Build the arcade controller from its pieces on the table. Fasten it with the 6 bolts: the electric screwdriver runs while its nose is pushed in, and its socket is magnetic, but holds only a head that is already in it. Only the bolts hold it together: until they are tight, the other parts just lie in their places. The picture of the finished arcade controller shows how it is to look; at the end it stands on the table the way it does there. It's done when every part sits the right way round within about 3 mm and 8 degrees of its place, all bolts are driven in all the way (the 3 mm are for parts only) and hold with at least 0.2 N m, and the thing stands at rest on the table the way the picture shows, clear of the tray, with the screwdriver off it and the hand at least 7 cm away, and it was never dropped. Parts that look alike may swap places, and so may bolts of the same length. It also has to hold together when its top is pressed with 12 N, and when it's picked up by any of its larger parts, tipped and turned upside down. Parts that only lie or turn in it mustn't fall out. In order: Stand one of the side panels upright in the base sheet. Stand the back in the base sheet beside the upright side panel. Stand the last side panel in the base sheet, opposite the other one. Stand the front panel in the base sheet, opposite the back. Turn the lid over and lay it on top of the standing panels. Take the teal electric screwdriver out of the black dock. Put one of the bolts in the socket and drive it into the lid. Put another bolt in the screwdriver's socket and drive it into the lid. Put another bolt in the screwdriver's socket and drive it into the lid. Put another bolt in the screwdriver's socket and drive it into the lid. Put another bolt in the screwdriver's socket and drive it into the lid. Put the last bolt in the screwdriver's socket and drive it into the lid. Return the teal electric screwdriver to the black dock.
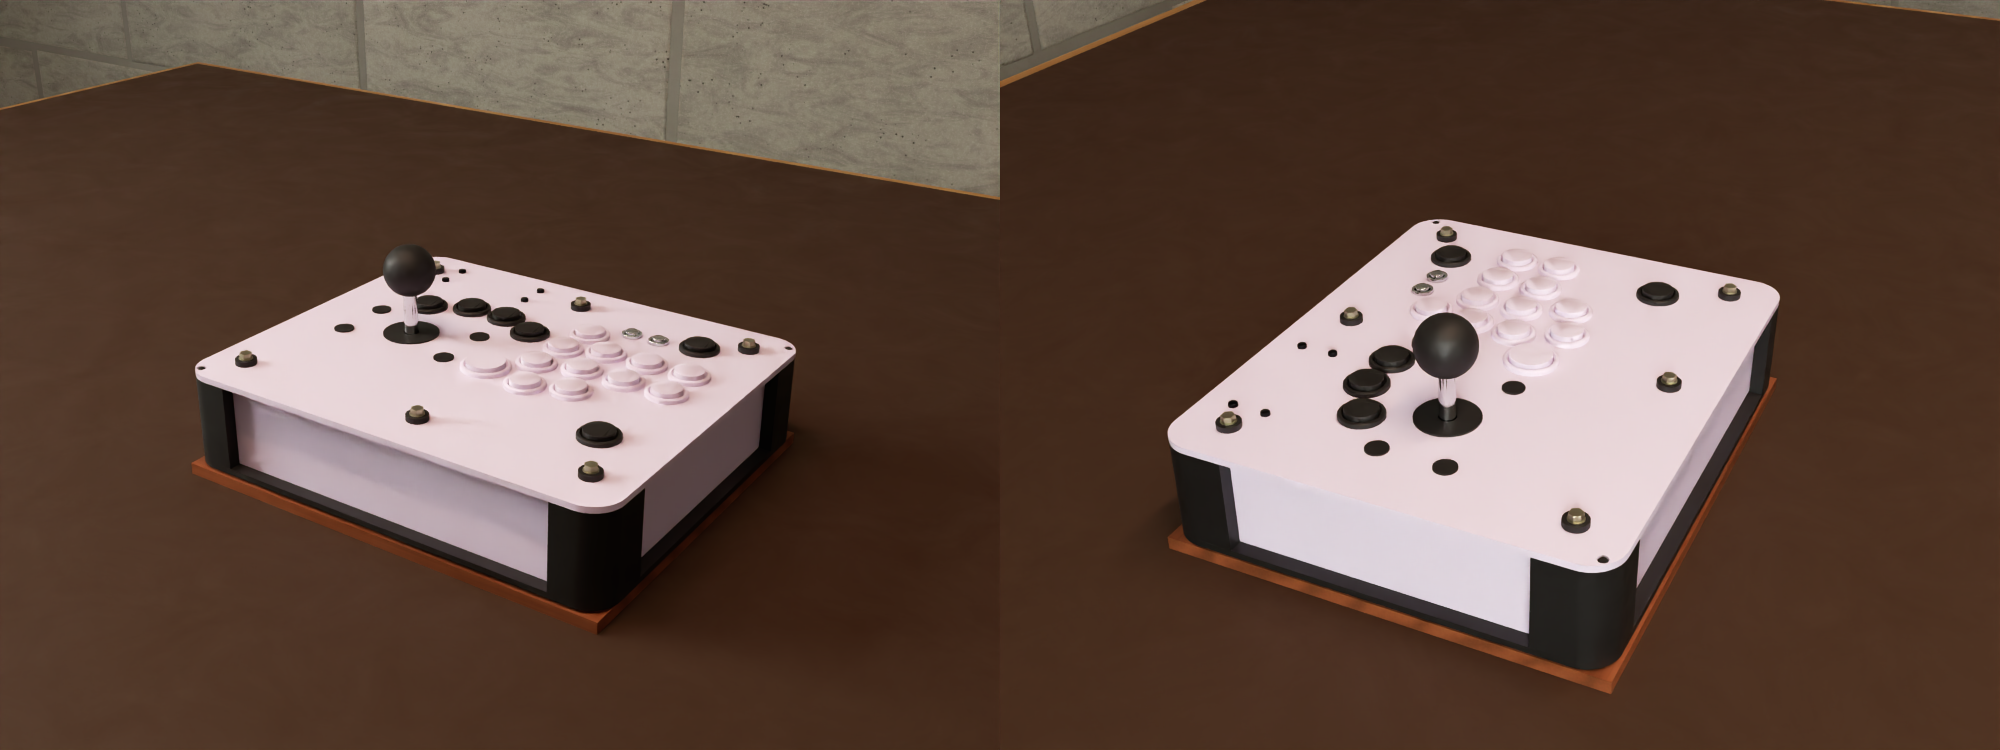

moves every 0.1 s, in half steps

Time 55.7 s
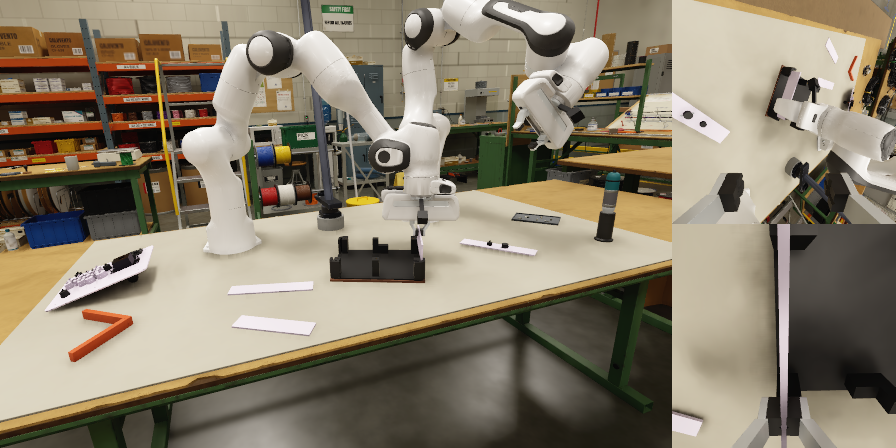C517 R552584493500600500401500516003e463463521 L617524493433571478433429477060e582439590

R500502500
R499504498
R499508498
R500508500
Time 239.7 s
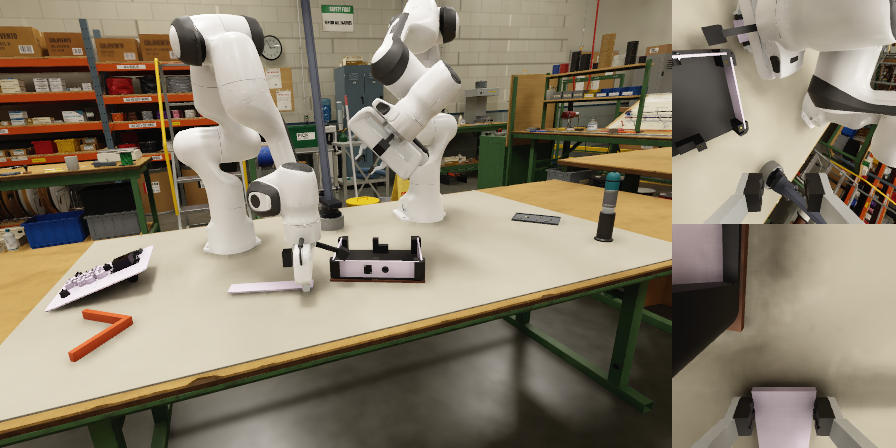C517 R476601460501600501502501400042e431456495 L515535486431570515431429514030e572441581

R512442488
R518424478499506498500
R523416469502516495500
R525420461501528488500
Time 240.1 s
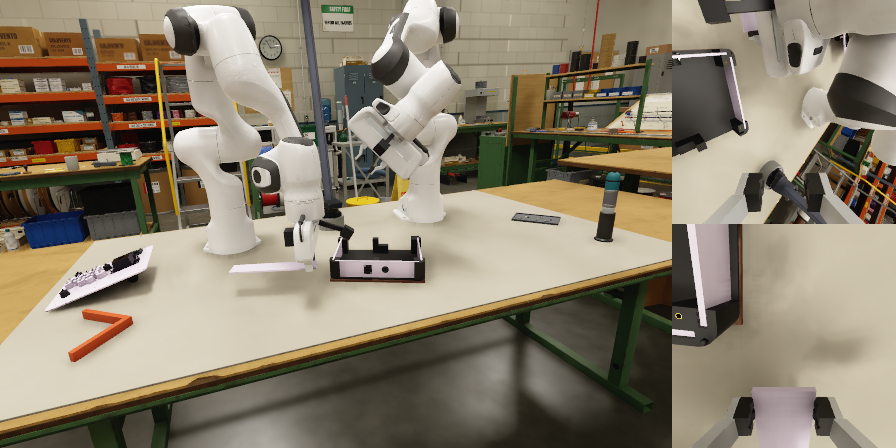C517 R480585454504600501494501400042e425449504 L515535486430570515431429514030e572441581

R526430454502540481500
R527444451503548479500
R527454451503550479500
R526462454505550478500
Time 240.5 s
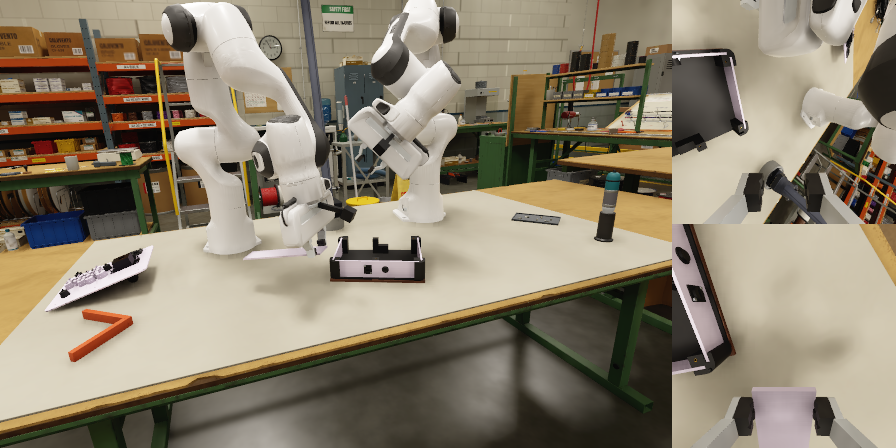C517 R486573444519598499460507409042e422446509 L515535486431570515431429514030e572441581

R523462453505550478500
R523464455506548477500
R522464458510548475500
R517466471513546476500
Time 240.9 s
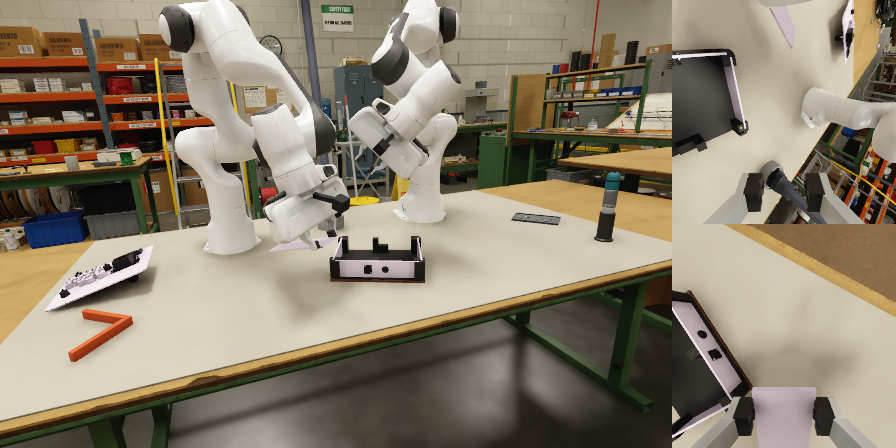C517 R490567436534594495434520427042e421446508 L515535486431570515431429514030e572441581

R513468489515546477500
R508470507517544476500
R503476523521542474500
R498480537522542473500
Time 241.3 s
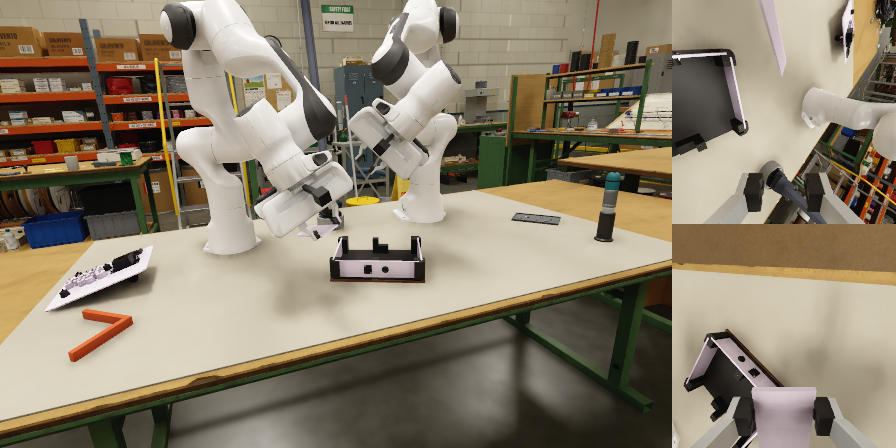C517 R492560438551586493420545460042e420444513 L515535486430570515431429514030e572441581

R493482548523542475500
R492482555523542475500
R491482558525540474500
R497478557526538476500
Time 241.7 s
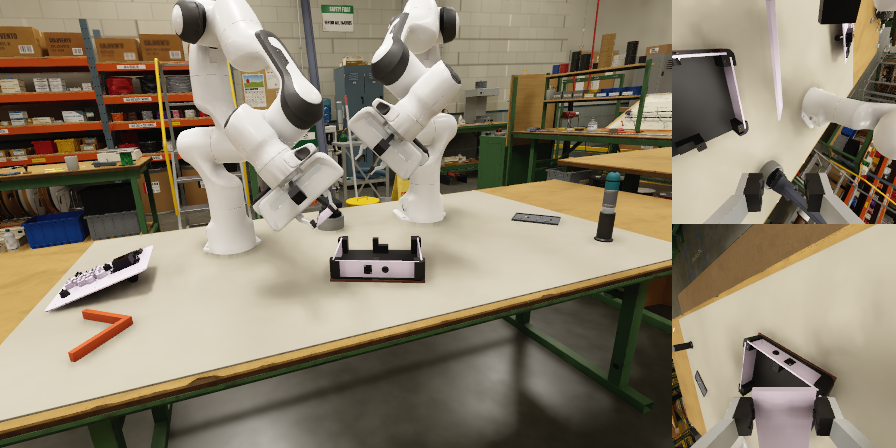C517 R490556449564576489423564495042e422441527 L515535486430570515431429514030e572441581

R505470551524538477500
R518464536518526482500
R528462515509512491500
R530466501
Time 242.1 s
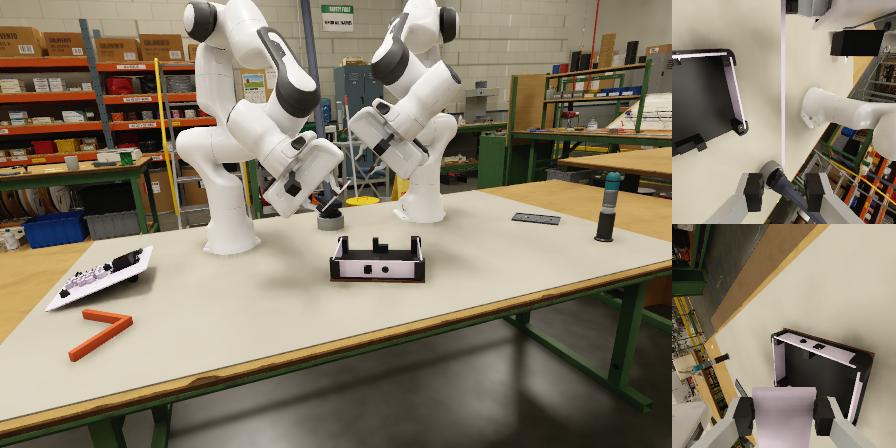C517 R493550455570570485431571514042e424440541 L515535486430570515431429514030e572441581

R522476496
R512488496
hold
hold
hold
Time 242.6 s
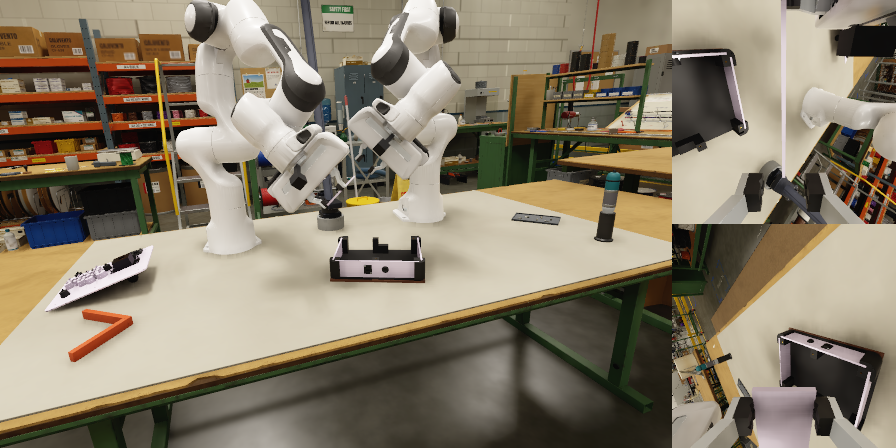C517 R496546455570570485431571514042e424440542 L515535486431570515431429514030e572441581

R500500500502500499500
hold
hold
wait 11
L498500501500500500497
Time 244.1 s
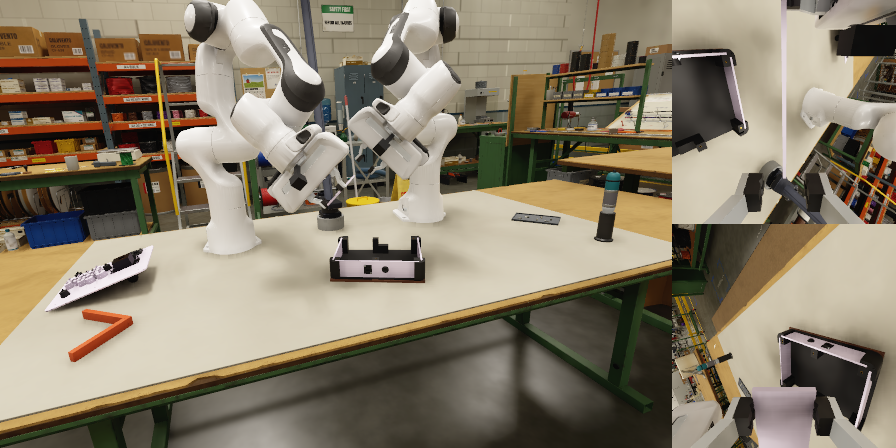C517 R496546455570570486432571515042e424440542 L515535486431570515431429514030e572441581

L494506501500500500507
L486514503500500500490
L471528505500500500494
L461536506499498498493
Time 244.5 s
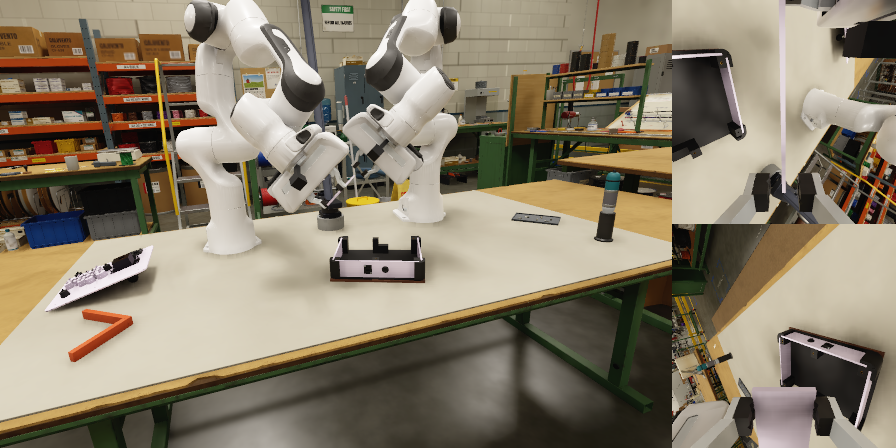C517 R496546455570570486432571515042e424440542 L510539486431570515431429514020e572441579

L463538507
L468532507
L480524505500500500500
L487516504
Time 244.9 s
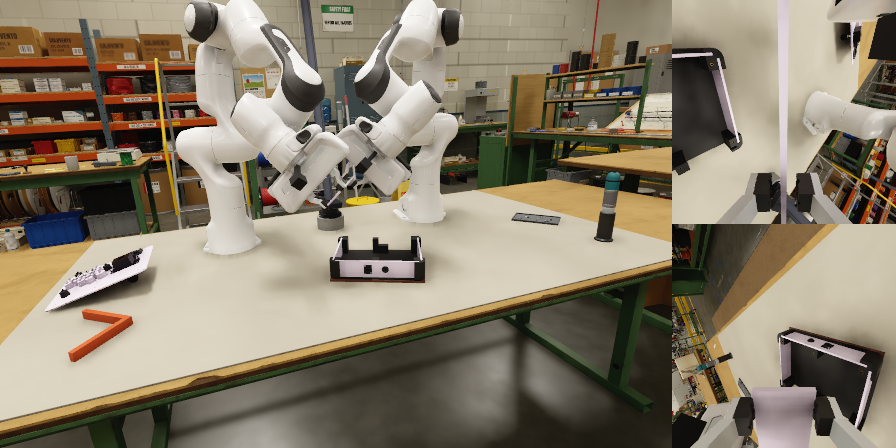C517 R496546455570570486432571515042e424440542 L505545488431571515430430513018e573443573

hold
hold
hold
L500500500500500500482
hold
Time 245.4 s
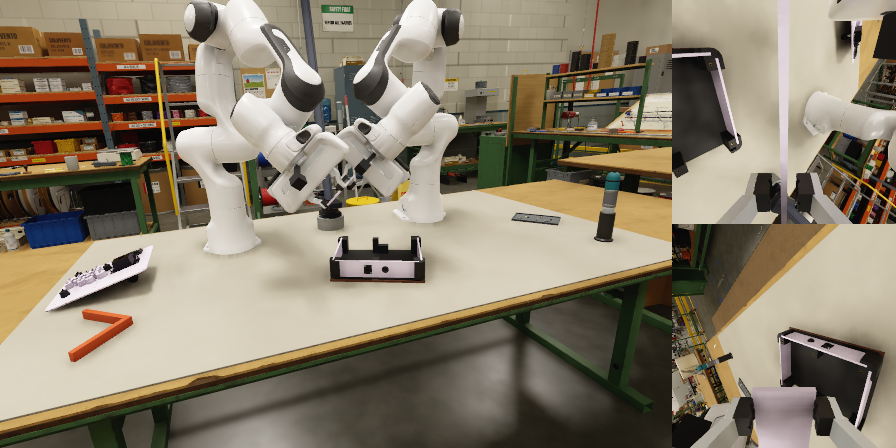C517 R496546455570570486432571515042e424440542 L504546488431571515430430513018e573443573

hold
hold
hold
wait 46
R500500500500502500518
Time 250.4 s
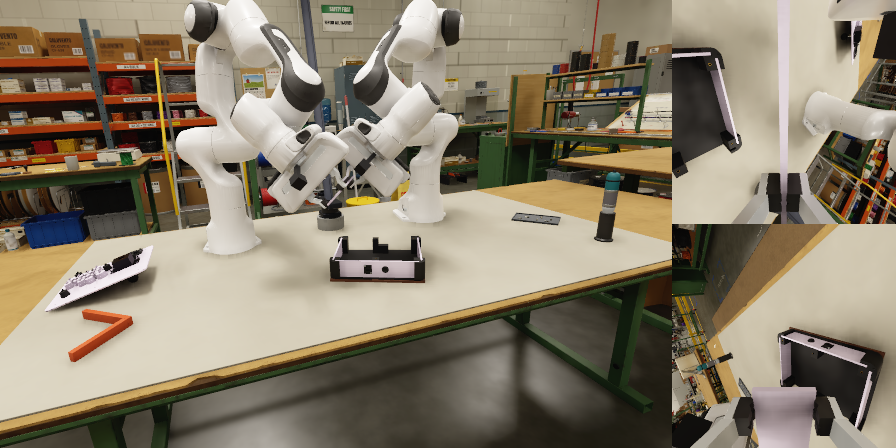C517 R496546455570570486432572515042e424440542 L504546488431571515430429513003e573443573

hold
hold
hold
hold
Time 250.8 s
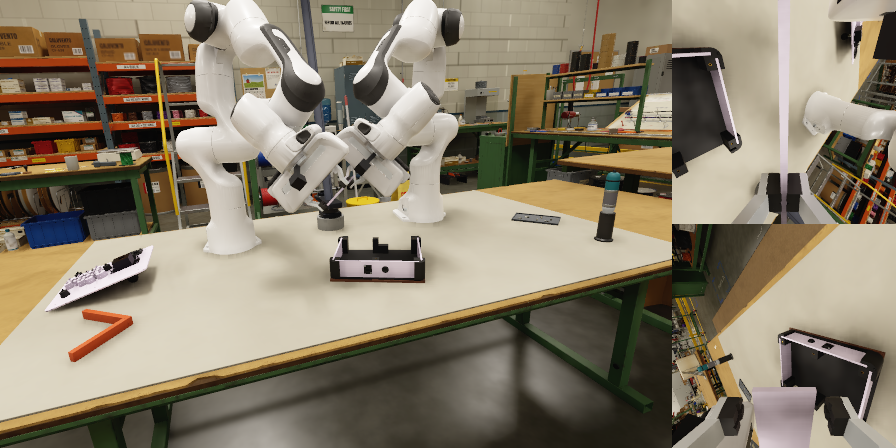C517 R496546455570570485432572515060e424440542 L504546488431571515430430513003e573443573

hold
R496496502
R490490503
R479478506 L501500502
R460462509e501510580 L503502510496506497500
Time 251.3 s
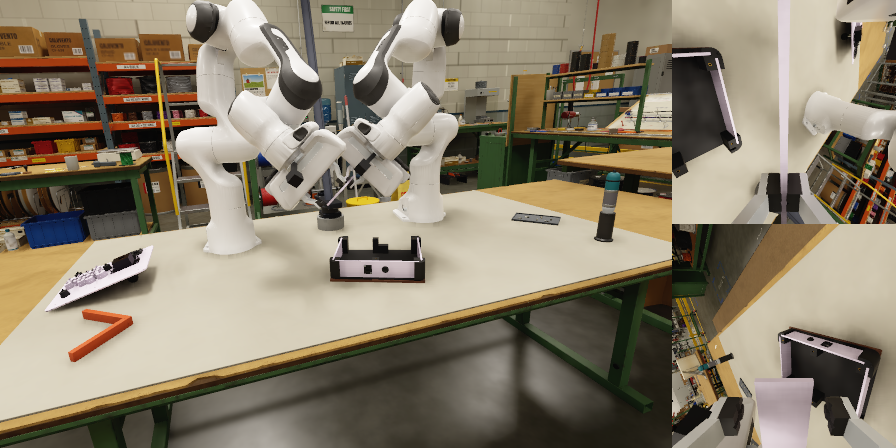C517 R494544456570570485432572515060e424440547 L504546488431571515430429513003e573443573

R442452509499498503500 L506504526491514495500
R421460508501494506500 L510506547487524491500
R408474508501492511503 L513506563481534489500
R401484507502490513500 L515508575478542486500
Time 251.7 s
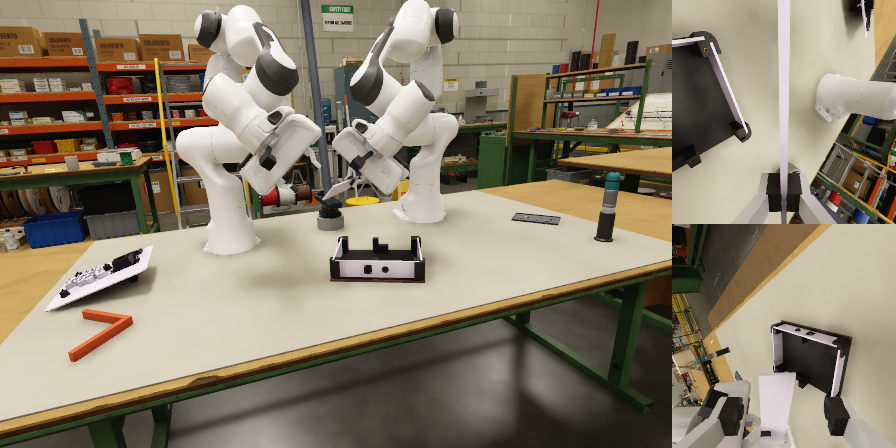C517 R479536457567573487428569513062e423444565 L506547497438576518431435532003e569441581

R398492506501488515496e506516539 L519510580477544485500
R394498508501488515500 L522512576477546485500
R393498508502490517500 L525514564477548485500
R393496508502490517500 L528520553479548484500
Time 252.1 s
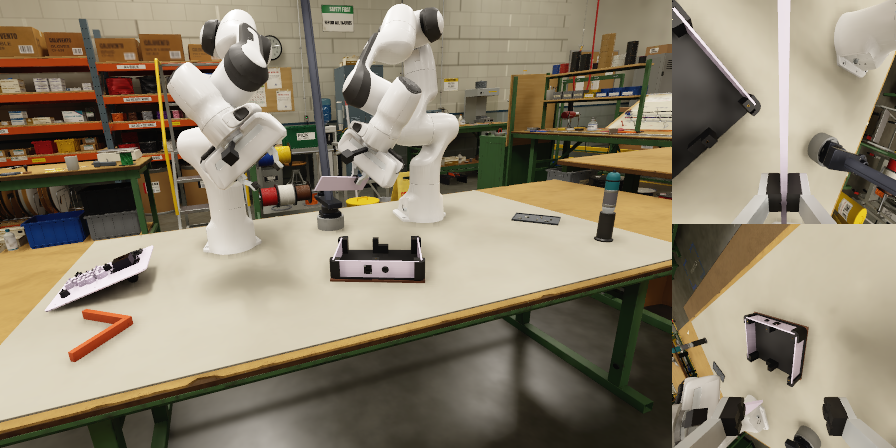C517 R459535459561579492422562508058e424447572 L510549511451584522439449561003e563440597

R396496507501488515500 L533524540481550485500
R396498507503488514500e516502496 L539530521484550486500
R395502505503490514500 L546534504487550487500
R394506506501490515500 L552540488488550486500
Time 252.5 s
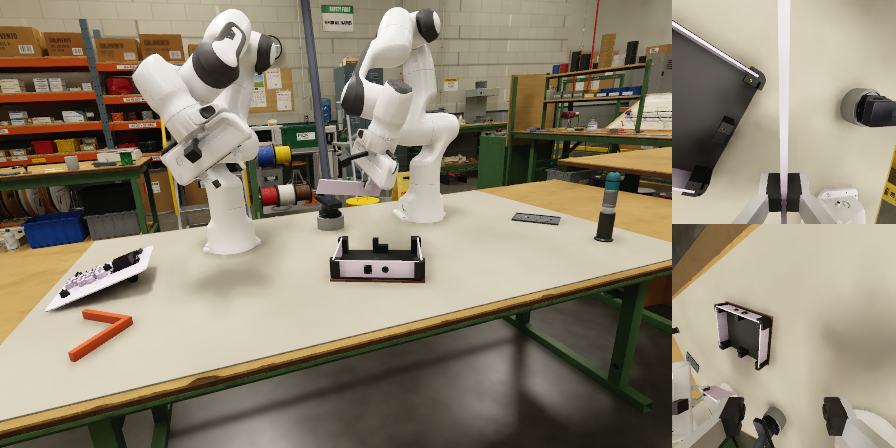C517 R434534461552585497415552500058e426448573 L519556517471593525467466588003e563440599

R394512506503488514500 L556542474489552487500
R394514508502488513500 L561546465489552487500
R396516507502490513503 L559550462489550487500
R396516507502490513500e500486460 L554554464491544487500
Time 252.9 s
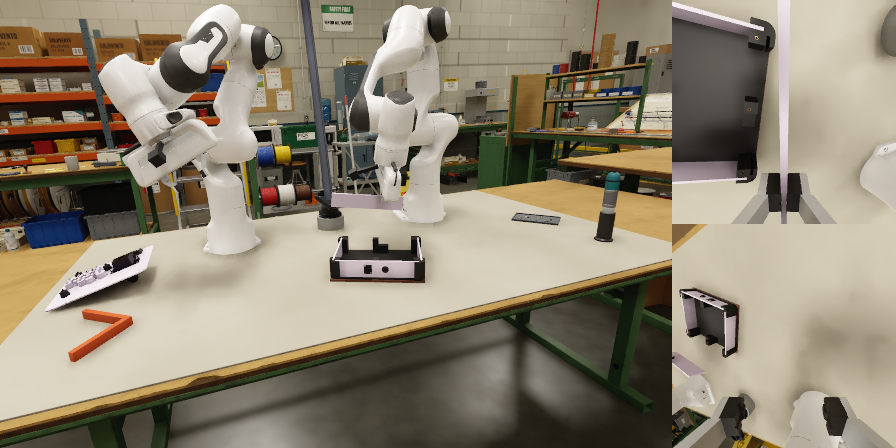C517 R412536462544590501411544493058e426445567 L532565511490596526501474597003e568441585

R396520507501490511500 L542558472493534490500
R396524507500490509497 L523558484496520496500
R400530505500490509495 L508550494
R399532503500490509500 L502534499499500498500
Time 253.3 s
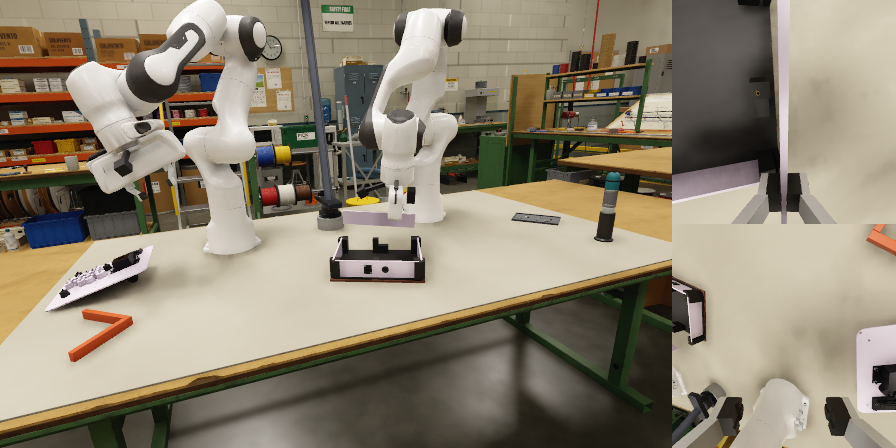C517 R391541464538592504409538486058e422442558 L538577507499597524517477596003e575444570

R402532504500490509500 L500520500
R402532506500490509500
R403534508499490507500
R402536506499490507500 L500500500
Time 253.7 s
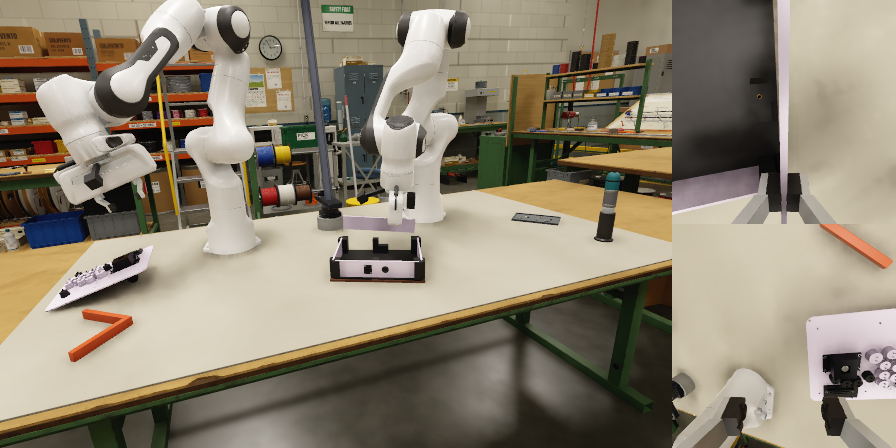C517 R370548465534594506408534479056e414439547 L538580507499597523516477596003e576445567

R402538506499490507500
R402538506499490507500
R407540510499490507500
R418544518501490506500
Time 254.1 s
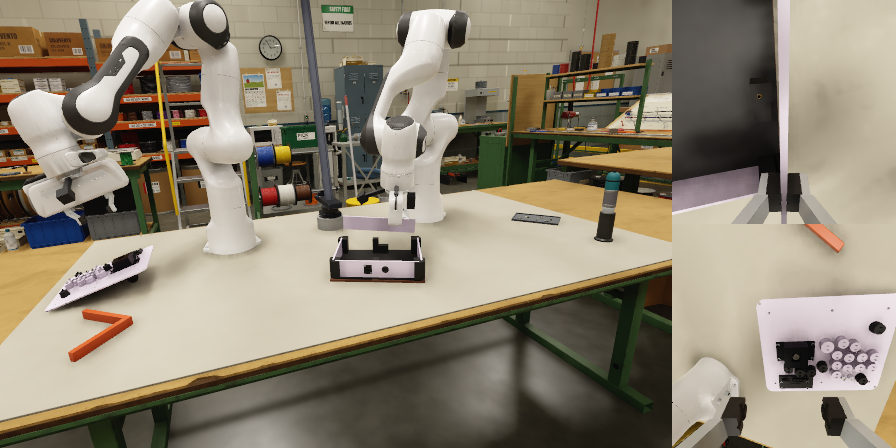C517 R350555467529595508409530472056e403439536 L538580507499597523516477596003e576445567

R444546527501492506500
R485542532
R513534531
R518522522
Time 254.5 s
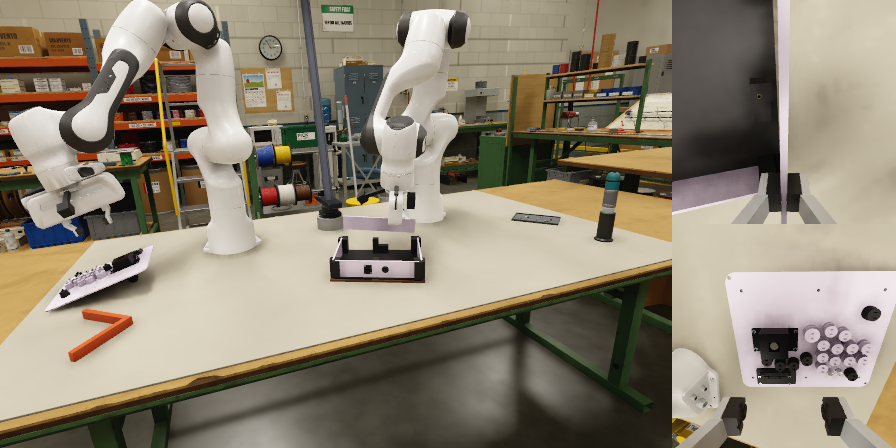C517 R345564473527596509409528468056e399440532 L538580507499597524516477596003e576445567

R511512513
hold
hold
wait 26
L500502500
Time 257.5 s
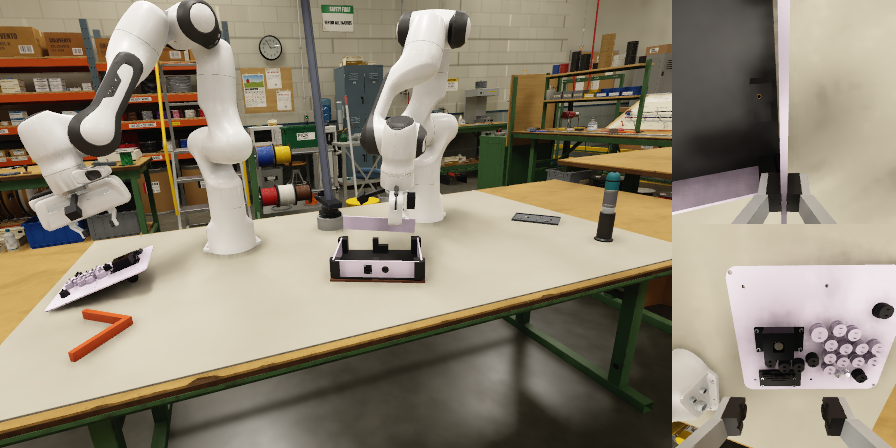C517 R346565475526596509409528468056e400439533 L538580507499597524516477596003e576445567

L500508500
L502512499
L499512498
L499510498
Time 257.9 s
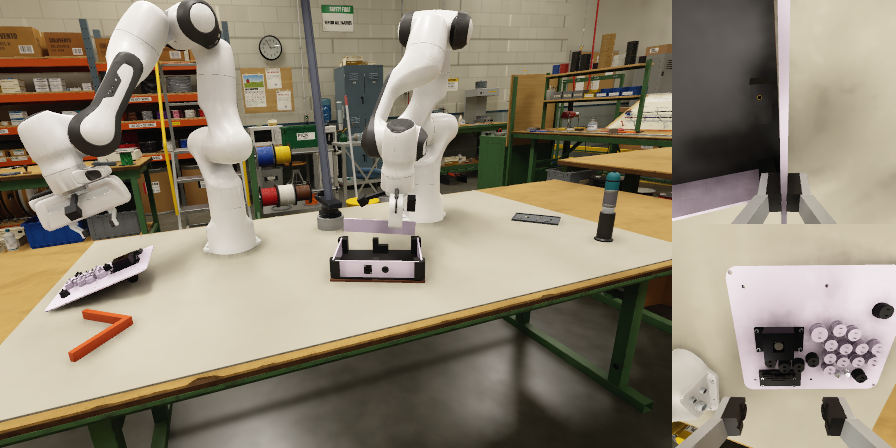C517 R346565475526596509409528468056e400439533 L538582507499597524516477596003e577446565

L500508500
L502506499
L501504497
L501504497
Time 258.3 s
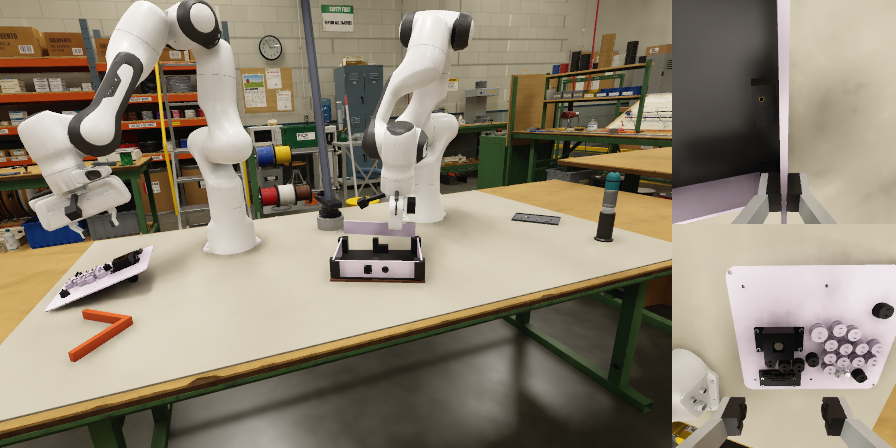C517 R346565475526596509409528468056e400439533 L538583506499597524516477596003e578446563

L502504499499500498500
L502504499497500495500
L499502498498500492500
L499502498495500494500
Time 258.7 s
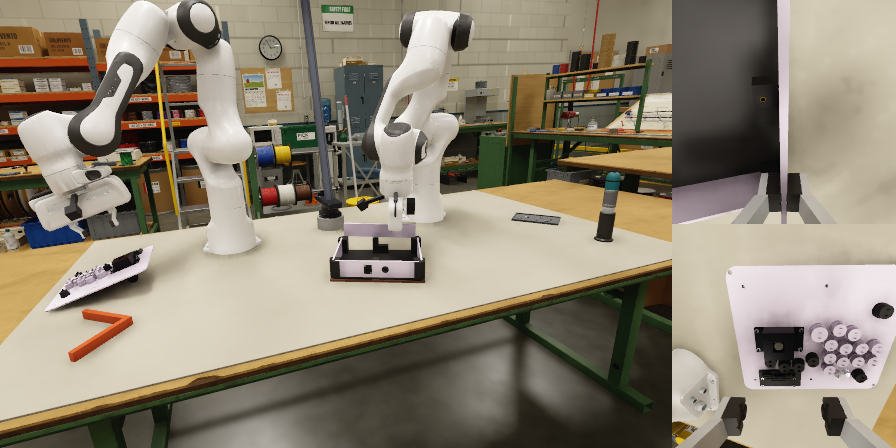C517 R346565475526596509409528468056e400439533 L538584506503597523515477596003e577447562

L502500499489498496500
L503500501487498500500
L501502502485498501500
L501502502486500503500
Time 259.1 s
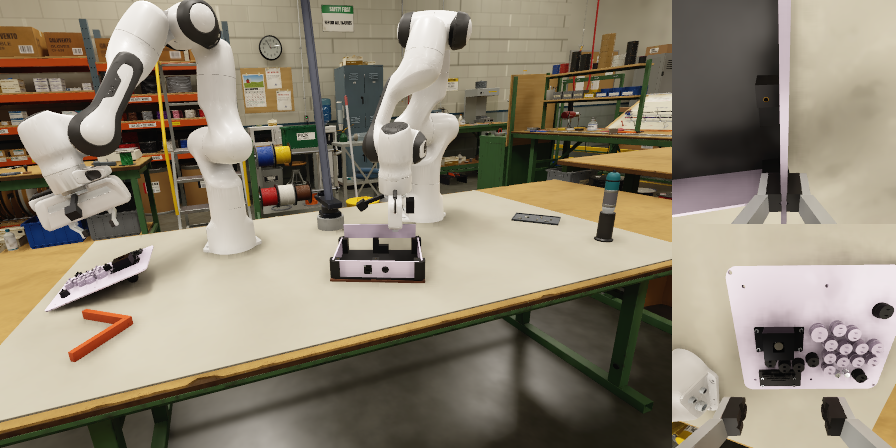C517 R346565475526596509409528468056e400439533 L538584506503599514514486598003e576446565

L501500502486500503500
L501500502487500502500
L501502502489500501500
L499502503491500500500
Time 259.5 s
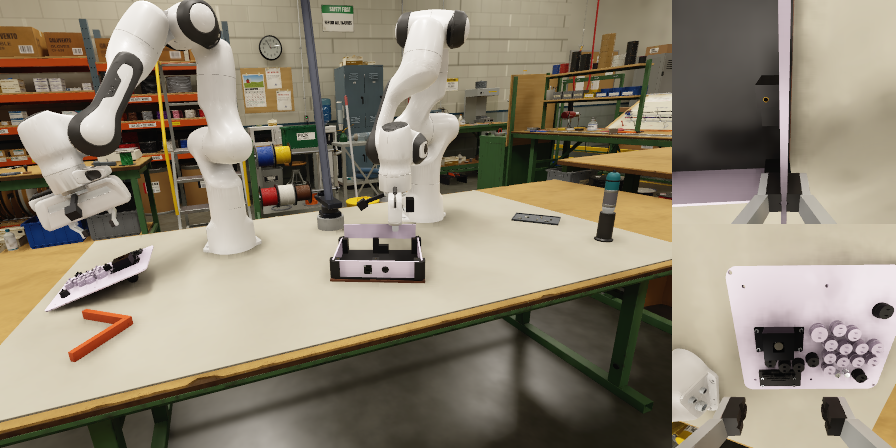C517 R346565475526596509409528468056e400439533 L538584507502600505514494599003e575445567

L499500503492500502500
L501502502
L501506502498500501500
L500508500
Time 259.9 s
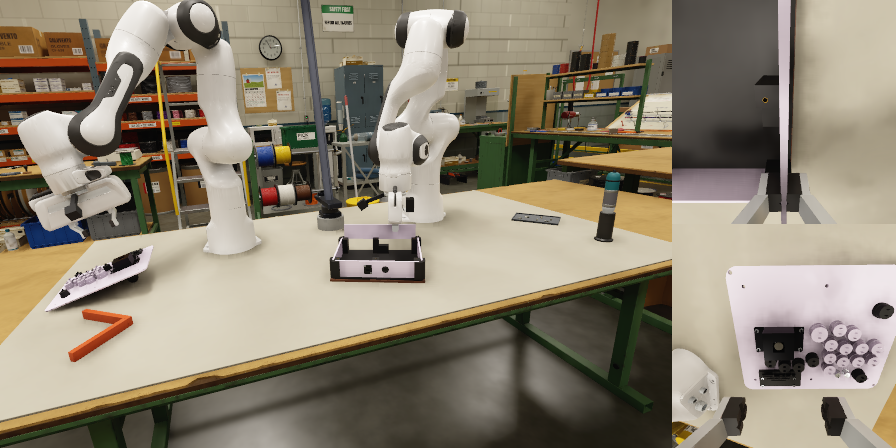C517 R346565475526596509409528468056e400439533 L538585507501600501514499599003e575445567

L498506501
L498504501
hold
L500502500
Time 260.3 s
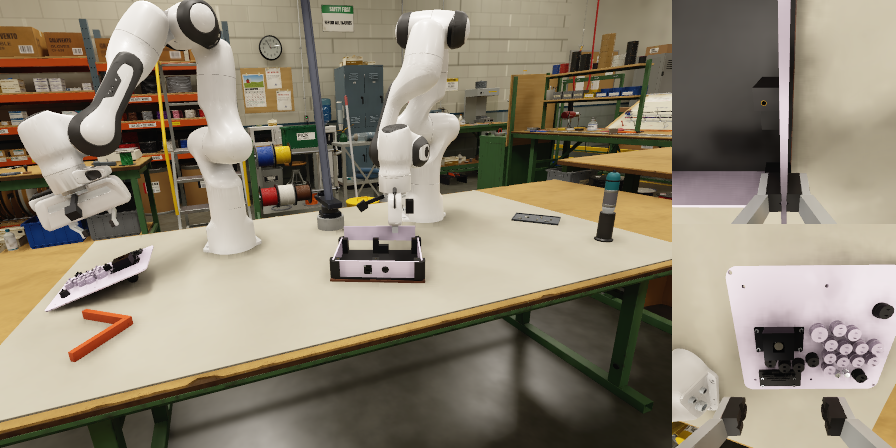C517 R346565475526596509409528468056e400439533 L538586507501600500514499599003e575445566

hold
hold
hold
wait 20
L500504500
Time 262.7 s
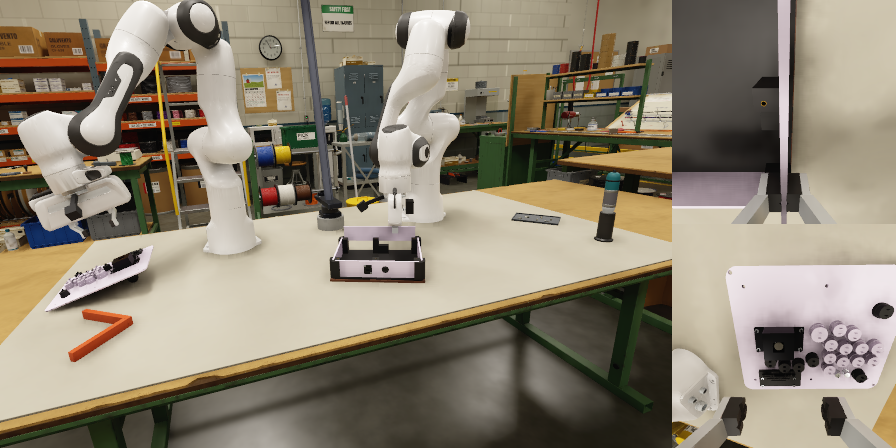C517 R346565475526596509409528468056e400439533 L538586507501600500514499599003e575446566

L498510501
L498518501
L500522500
L500524500
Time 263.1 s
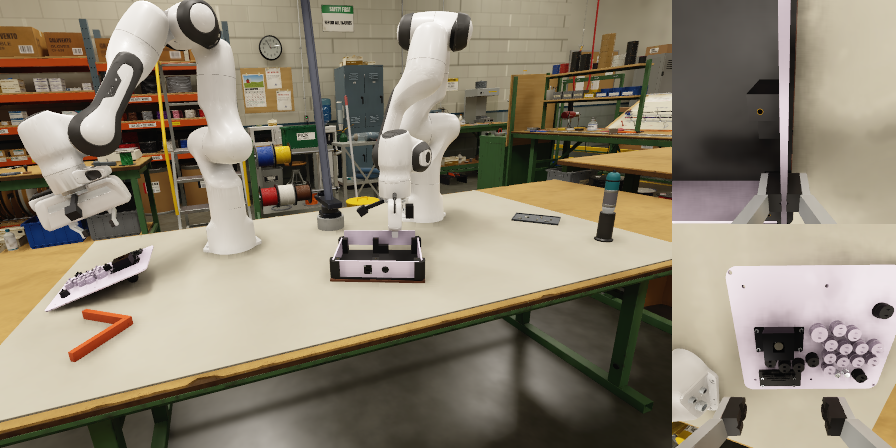C517 R346565475526596510409528468056e400439533 L538590508501600501514499599003e576447562

L500522500
L500518500
L500514500
L500510500
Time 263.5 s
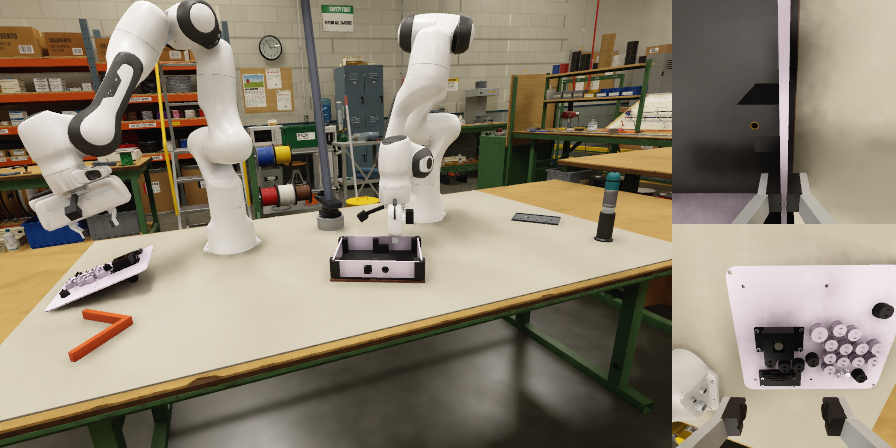C517 R346565475526596510409528468056e400439533 L538594508501600501514499599003e576450557

L500508500500500500519
hold
hold
hold
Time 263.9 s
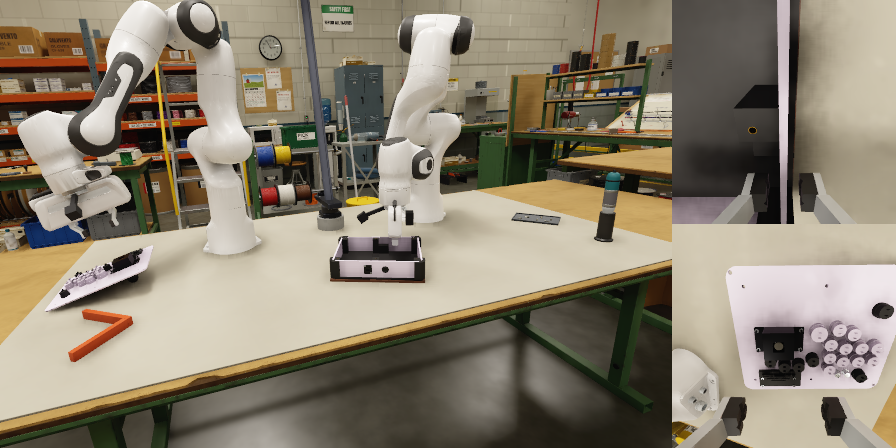C517 R346565475526596509409528468056e400439533 L538595508501600501514499599022e576450556

L502500499
hold
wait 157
R503504501 L500494500
R505512502 L498484501
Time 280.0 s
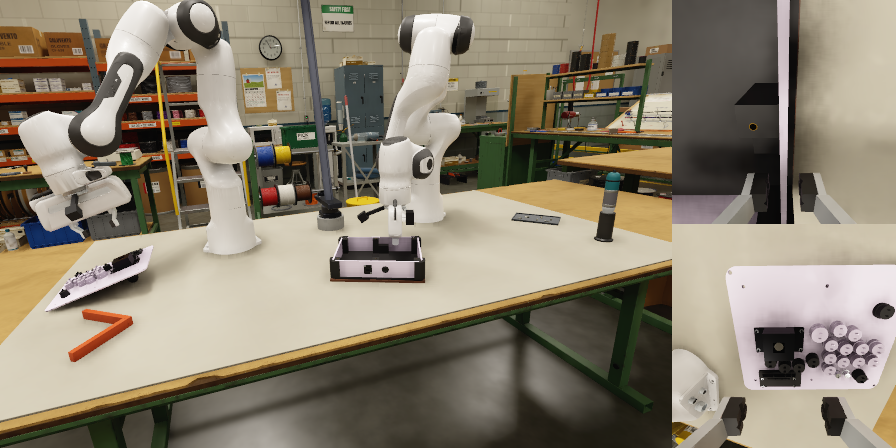C517 R346566475526596509409528468056e400439533 L538594507501600501514499599022e576450556

R509528505500500500503 L500466500500500500504
R517546507 L499444498
R522560509500498500496 L503426487499492503505
R522564509 L504420471500476509500
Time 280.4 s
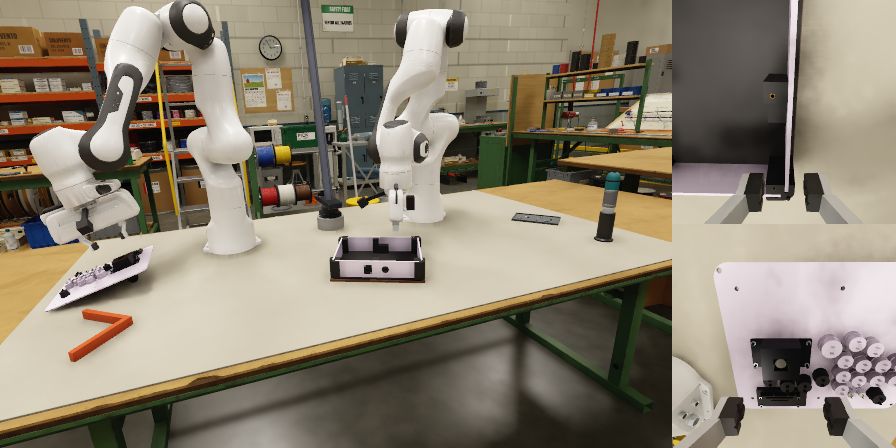C517 R350576476526596510410528468057e396440528 L538581506499600500510500600029e575444569

R521560510500500500500 L501424457501462515504
R515548508 L497436448501452520500
R512536505 L497448444499448521503
R510528502 L500456442499448521500
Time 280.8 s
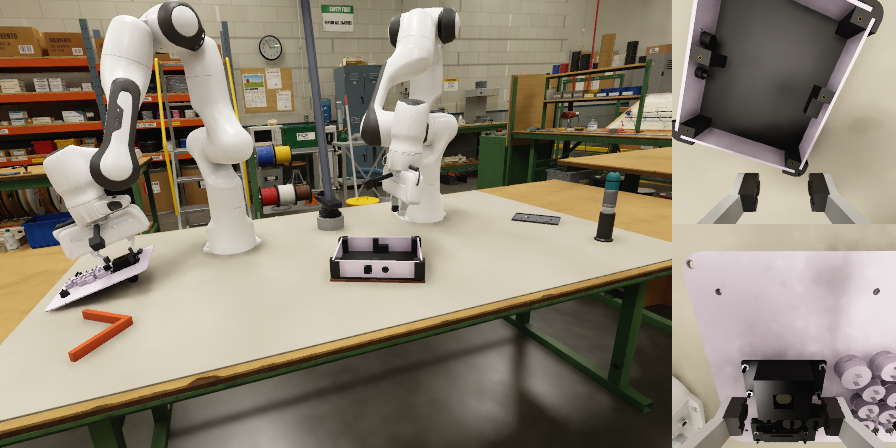C517 R353586478526596510410528468054e391443521 L538568495485599497474499597036e571441579

R507524501 L499458440502450521503
R505520502 L499460440503450523500
R504514503500500500460 L501460439504450522503
R500506500500500500460 L501460439504450522500
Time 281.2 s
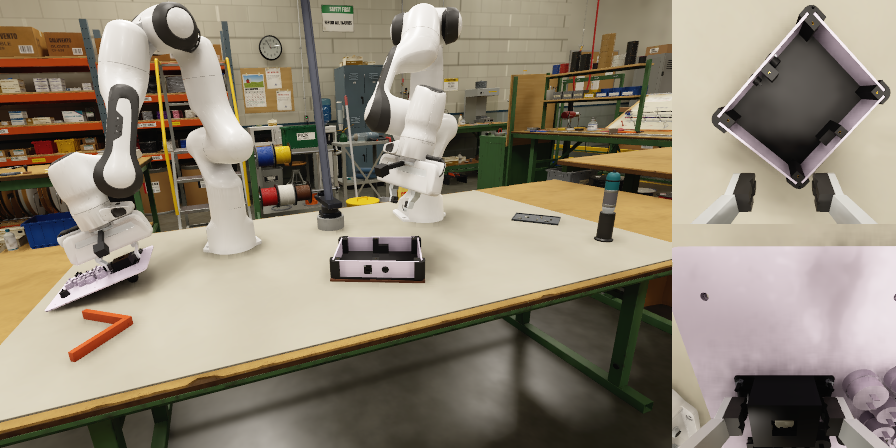C517 R354589478526596510410528468054e389444518 L538560482471595491441489580042e573442577

R500500500500500500460 L500458437507450523503
L500458437510452524500
R500500500500500500460 L500458437511454526500
L499460438511454528500
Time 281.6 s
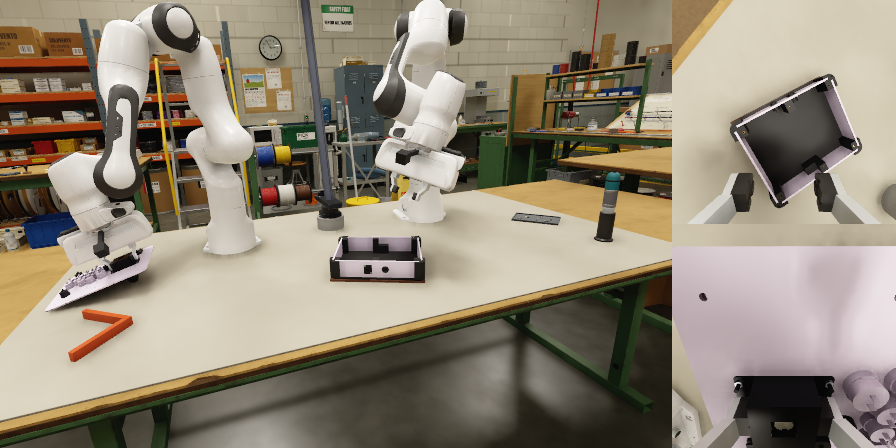C517 R354590478526596510410528468041e389444518 L538551469458590486420471552045e576443573

L498460441514454529500
L494458447514454529500
L489456454514456529504
L480452463517458530500
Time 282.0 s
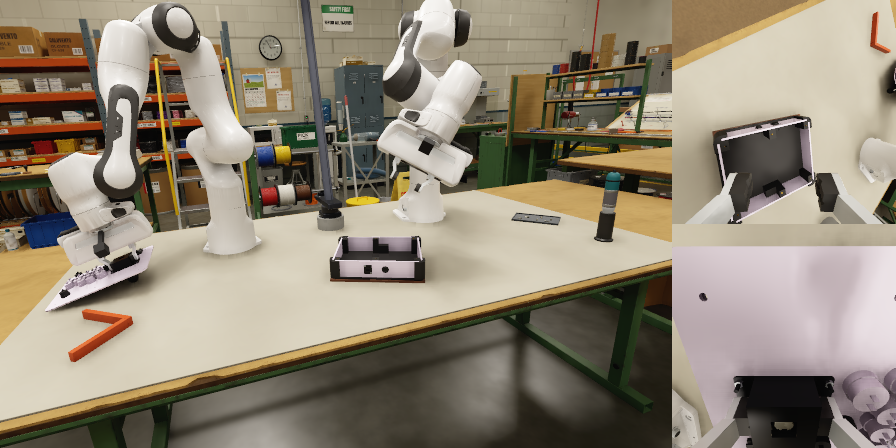C517 R354590478526596510410528468041e389444518 L536542458446582479416449519049e578444570

L475450472520458531500
L469446482520460532497
L465446488522462531500
L461448493521464530500
